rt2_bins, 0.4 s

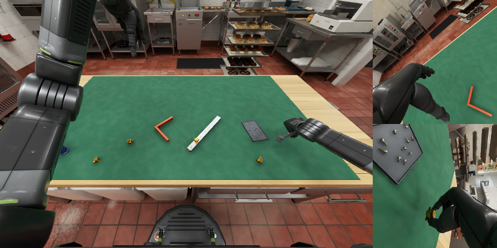R 501 -568 55, 3 -58 -82, 100 5 0, 6, tips 15 31 124, 16 59 126, 6 46 63, -10 43 56, -22 42 51. L 582 162 449, 0 0 -100, -100 0 0, 96, tips 15 12 123, 21 -106 124, 4 -106 125, -13 -107 122, -28 -104 102. Base. Head 0 46. Camera 103 -2 595, 65 0 -76, 0 -100 0

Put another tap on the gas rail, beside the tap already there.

0 122 178 139 128 128 199 255 128 128 128 128 128 128 128 128 128 128 128 128 128 128 128 128 128 128 128 128 128 0 128 128 128 128 128 128 128 128 128 128 128 128 128 128 128 128 128 128 128 128
